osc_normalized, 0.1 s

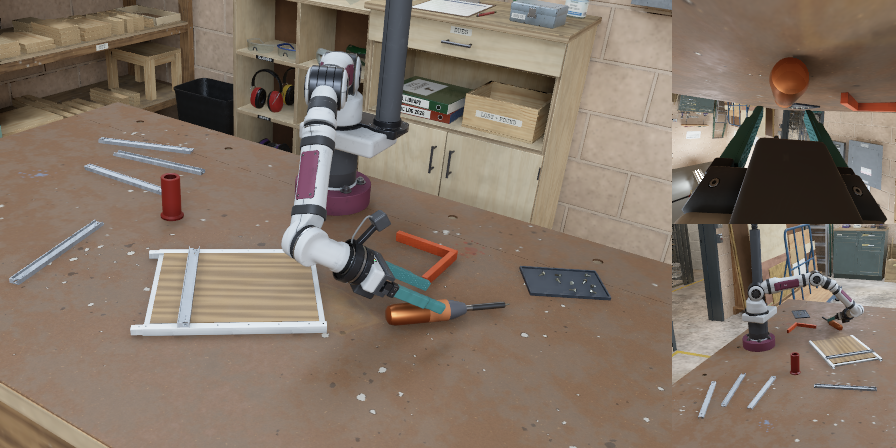R 308 379 52, -63 62 -47, -70 -71 0, 60. Camera 1260 739 690, -77 -44 -46, -52 85 6

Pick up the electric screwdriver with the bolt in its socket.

[0.000, 0.000, -0.052, 0.000, 0.000, 0.000, -0.26]
